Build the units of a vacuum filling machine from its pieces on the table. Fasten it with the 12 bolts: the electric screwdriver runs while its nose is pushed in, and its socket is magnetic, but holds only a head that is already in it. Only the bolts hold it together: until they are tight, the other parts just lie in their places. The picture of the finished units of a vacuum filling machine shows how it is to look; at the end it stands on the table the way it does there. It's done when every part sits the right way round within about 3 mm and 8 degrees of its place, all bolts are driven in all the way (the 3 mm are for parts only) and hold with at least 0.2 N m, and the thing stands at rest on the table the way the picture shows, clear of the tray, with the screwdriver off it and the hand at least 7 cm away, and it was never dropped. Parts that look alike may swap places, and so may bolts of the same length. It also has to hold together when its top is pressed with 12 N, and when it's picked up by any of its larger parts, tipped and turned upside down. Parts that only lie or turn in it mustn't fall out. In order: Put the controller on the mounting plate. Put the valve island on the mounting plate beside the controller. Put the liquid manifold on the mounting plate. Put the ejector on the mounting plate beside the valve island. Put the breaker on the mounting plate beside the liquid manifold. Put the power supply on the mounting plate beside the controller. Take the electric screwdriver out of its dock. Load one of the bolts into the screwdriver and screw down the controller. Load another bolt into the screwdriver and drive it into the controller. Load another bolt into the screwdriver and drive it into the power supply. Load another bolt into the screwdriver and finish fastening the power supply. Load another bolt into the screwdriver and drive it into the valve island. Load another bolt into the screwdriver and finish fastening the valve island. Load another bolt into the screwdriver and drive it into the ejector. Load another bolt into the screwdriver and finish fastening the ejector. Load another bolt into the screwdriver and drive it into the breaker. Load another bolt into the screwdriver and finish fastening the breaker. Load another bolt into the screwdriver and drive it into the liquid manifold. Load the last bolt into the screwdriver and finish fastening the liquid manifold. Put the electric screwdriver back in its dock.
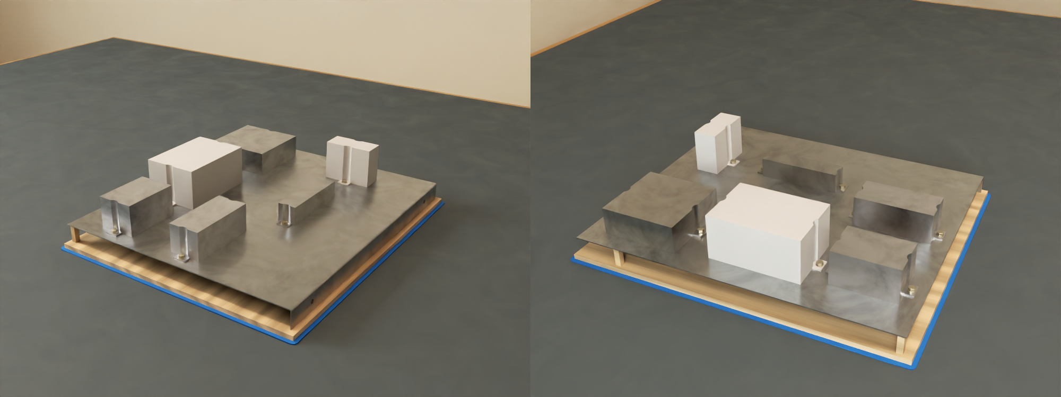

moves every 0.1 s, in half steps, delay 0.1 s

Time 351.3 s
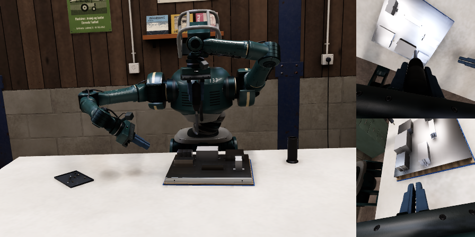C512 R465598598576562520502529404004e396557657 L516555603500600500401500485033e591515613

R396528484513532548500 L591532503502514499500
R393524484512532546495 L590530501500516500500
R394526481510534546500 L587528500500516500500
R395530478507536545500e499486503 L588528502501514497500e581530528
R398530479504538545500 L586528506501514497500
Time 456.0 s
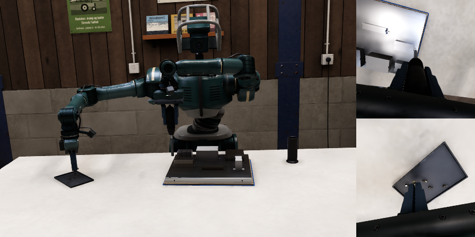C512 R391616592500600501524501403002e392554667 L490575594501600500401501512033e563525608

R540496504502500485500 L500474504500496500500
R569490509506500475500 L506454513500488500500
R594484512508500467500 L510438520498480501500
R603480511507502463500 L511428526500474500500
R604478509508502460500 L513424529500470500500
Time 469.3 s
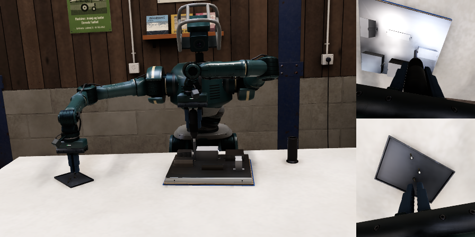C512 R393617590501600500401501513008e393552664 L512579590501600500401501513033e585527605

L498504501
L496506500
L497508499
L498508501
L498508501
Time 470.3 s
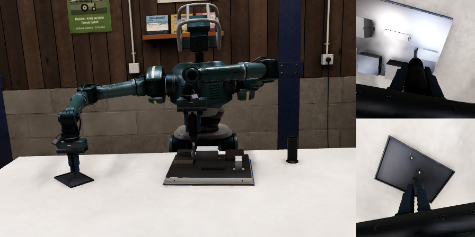C512 R393617590501600500401501513008e393552664 L511583590501600500401501513033e584529604

L500506500
L500506500
L500506500
L500510500
L500512500
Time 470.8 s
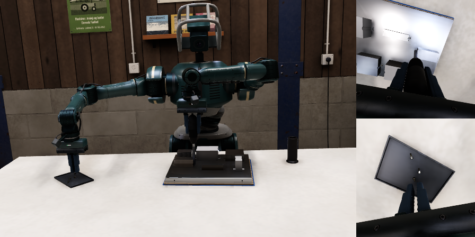C512 R393617590501600500401501513008e393552664 L511584590501600500401501513033e584530604

hold
hold
hold
hold
hold
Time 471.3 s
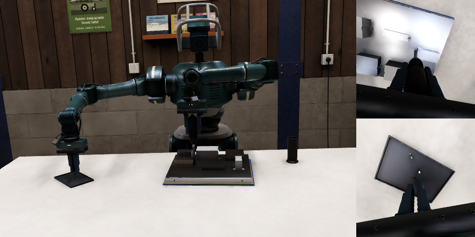C512 R393617590501600500401501513008e393552664 L511585590501600500401501512033e584530604

hold
hold
hold
hold
hold
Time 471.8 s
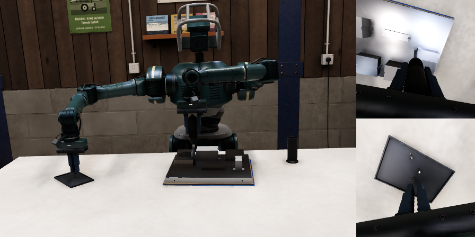C512 R393617590501600500401501513008e393552664 L511585590501600500401501513033e584530604

hold
hold
hold
hold
hold
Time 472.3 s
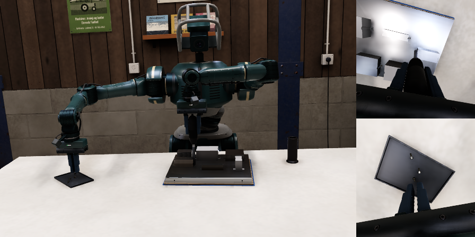C512 R393617590501600500401501513008e393552664 L511585590501600500401501512033e584530604

hold
hold
hold
hold
hold
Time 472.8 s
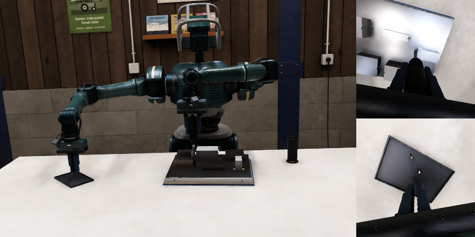C512 R393617590501600500401501513008e393552664 L511585590501600500401501512033e584530604

hold
R500502500
R500506500 L500508500
R501510502
R501516502
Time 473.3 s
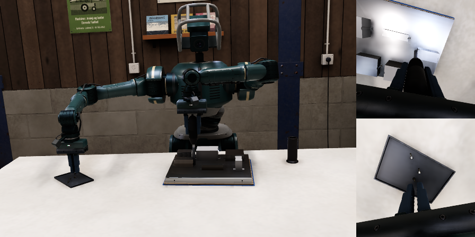C512 R393618590501600500401501513008e393552664 L511585590501600500401501512033e584530604

R500520500 L500508500
R502518499 L500510500
R502514499
R500510500 L500510500
R499508498
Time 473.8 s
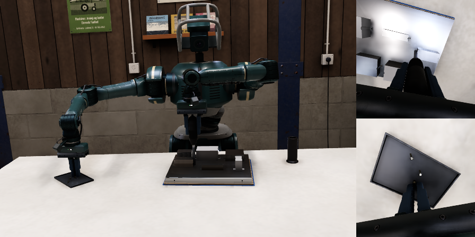C512 R393622590501600500401501513008e393553663 L511585590501600500401501512033e584530604

hold
R500504500
R500504500500498500492
hold
hold
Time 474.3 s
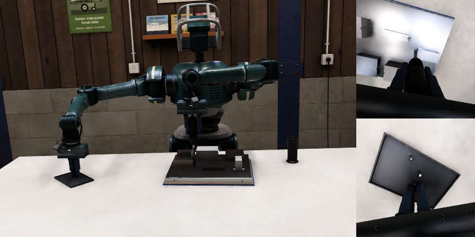C512 R392622590501600500401501512003e393553663 L511585591501600500401501512033e584530604

hold
hold
hold
hold
hold
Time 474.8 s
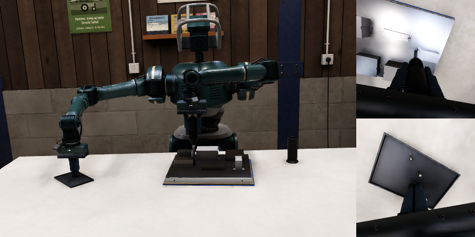C512 R393622590501600500401501512002e393553663 L511585591501600500401501511033e584530604

hold
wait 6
R502500499
R503494501 L500504500
R503484501 L500496500
R500472500 L500486500
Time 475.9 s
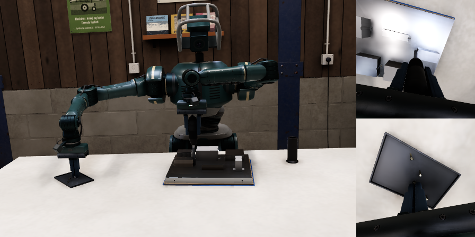C512 R393622590501600500401501512002e393553663 L511585591501600500401501512033e584530604

R497472499 L501478502
R497480499 L503464501
R500490500 L504462500
L503466498
R500500500 L503472498
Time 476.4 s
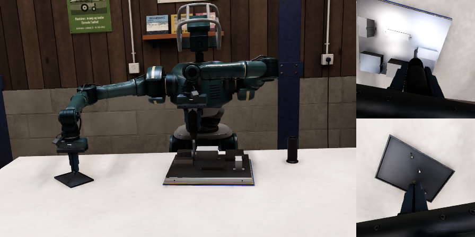C512 R393616590501600500401501512002e393552664 L511579591501600500401501513033e585527604

L503480498
L503490501
hold
L500498500
hold
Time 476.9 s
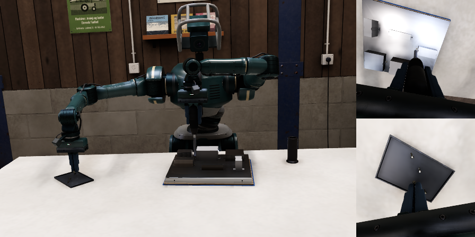C512 R393616590501600500401501512002e393552664 L512575590501600500401501513033e585526605

hold
hold
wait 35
R508498502499496498500 L498494501
R524494504499488491500 L495484503500498500500
R546492507501476483500 L486466511500492500500
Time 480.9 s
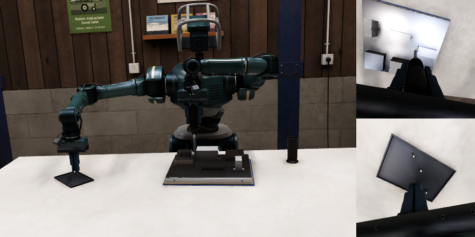C512 R394616591502600500400502510002e393552664 L512574590501600500401501512033e585526605

R571490508502462473500 L471448522500484500500
R591488510498452466500 L458434531498476501500
R599482512496450463500 L447426535499470498500
R600480513493450462500 L443426537500468500500
R598480510489450460500 L446432538500470500500
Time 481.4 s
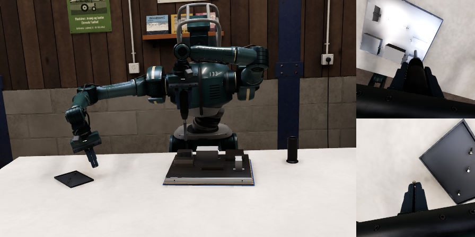C512 R415613593528596504408528472002e393553665 L502559597501600500400502493033e576518608

R595480509486450459500 L460452530500474500500e459464525
R595480509484452458500 L472476520500482500500
R596482511479454459500 L484494508498490501500
R600482513476456458500e503508493 L492502503
R598478515475458459500 L498504501
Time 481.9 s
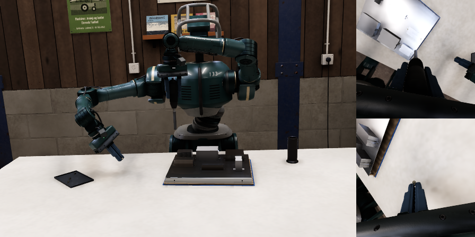C512 R440608596558581510445548432002e394556663 L493551603501600500403501475033e566510613

R596472514472460459500
R594472515468464456500
R591472514467466454500
R591474514465468456500
R594476515463472455500
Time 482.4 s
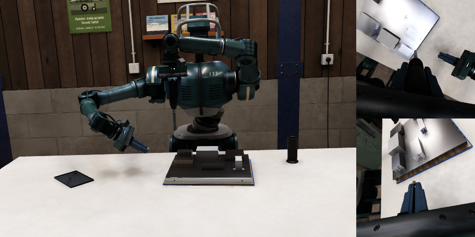C512 R465601599581557516492537408002e395560661 L493552603501600500403501476033e566511613

R594476515461476456500
R591476514461480456500e516532483
R577480511466484464500
R559488508478490476500
R540494508487496487500
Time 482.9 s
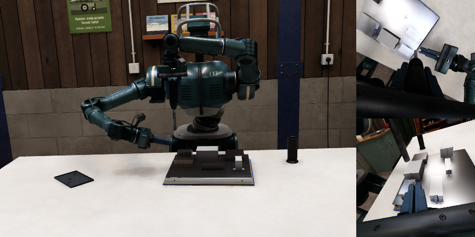C512 R488596602594530518518503402002e399568657 L493551603501600500403501476033e566510613

R522498505
R508500502499500498500
hold
hold
hold
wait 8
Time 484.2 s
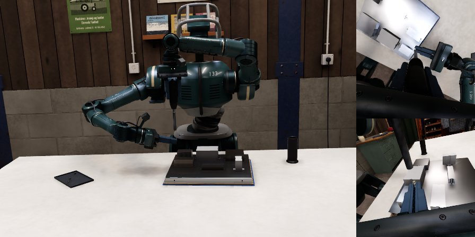C512 R492596603595527518519499402002e400571656 L493552603501600500403501476033e566510613

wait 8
R500494500500498500500
R499486498500496500500
R499476498500494500500
R500470500500494500500
R498472501
R497478499500498500500
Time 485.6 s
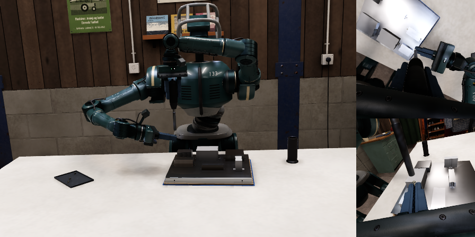C512 R492591603594527522523499403002e401569654 L493552603501600500403501476033e566510613

R497484499
R499490498500500500500
R500496500500506500500
R500496500500510500500
R500498500500512500500 L500498500
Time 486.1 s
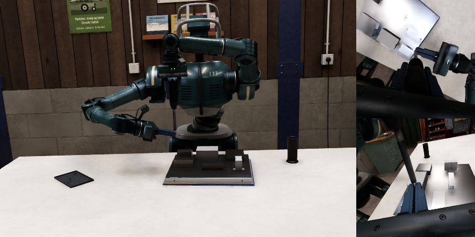C512 R492588603594527521522499402002e400568654 L493552603501600500403501476033e566510613

R500498500500512500500
R500500500500510500500
R500500500500504500500
R500500500500494500500
R500500500500488500500
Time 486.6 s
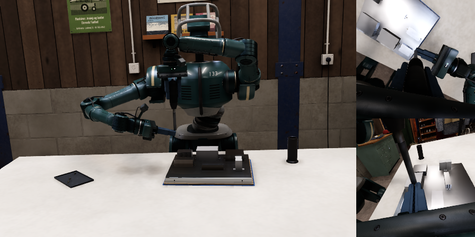C512 R492587603596527513513499401001e398567658 L493552603501600500403501476033e566510613

R500500500500486500500
R500500500500488500500
R500500500500492500500
R500498500500496500500
hold
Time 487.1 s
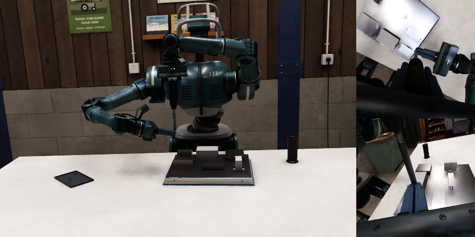C512 R492587603594527522523499403002e400568654 L493552603501600500403501476033e566510613

hold
R500500500
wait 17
R500500500500500500514
R500500500500500500507
hold
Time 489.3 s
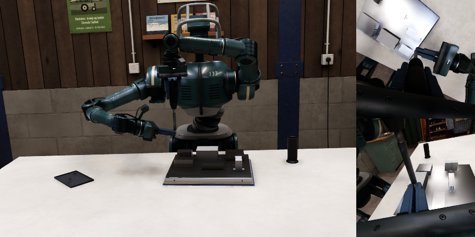C512 R492587603594527523524499403003e400568654 L493551603501600500403501476033e566510613

hold
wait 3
R494506499502500503500 L502492499
R486514497504502507500 L505486497
R464522492515506517500 L521486489500504500500
R439526486525512529500 L545494477500510500500
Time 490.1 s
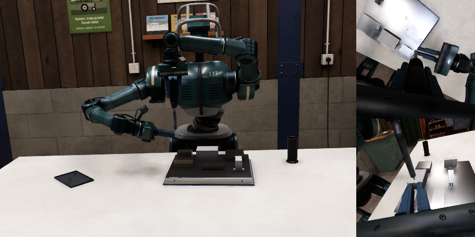C512 R490589602593529523523503403008e400568654 L494550602501600500403501476033e566510613

R418528478531518539500e485462509 L564510467502514499500
R407532475537522545500 L576524463502516499500
R401530477538526547500 L584532460500516500500
R402526478537530548500 L587530458500516500500
R399524478534534547500 L587530458500518500500
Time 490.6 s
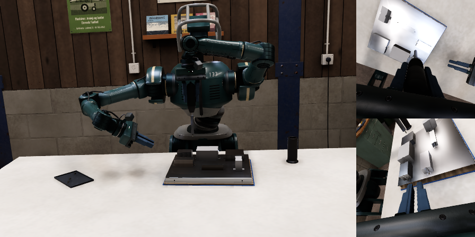C512 R466596597581556519496538407008e397560656 L513555593501600500401501489033e582515609

R400524475531536547500 L586528456500518500500e574524499
R400526475528538546500 L585530455502516499500
R397528474527540544505 L588534455502516499500
R395530475525544544500 L584536457500516500500
R401526477520546544497 L578532459500516500500
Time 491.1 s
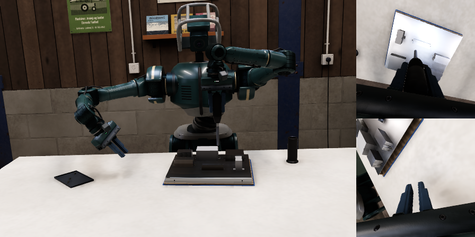C512 R442602591560578514453550427012e396554657 L534563582501600501400501504033e602523609

R400524475516548544500 L557536470499512498500
R395524475515550543500 L534542483499506498500
R394522474511550540500 L515544493
R394524476506552541500e502488492 L506542499e510514501
R395524475503552538500 L501530502
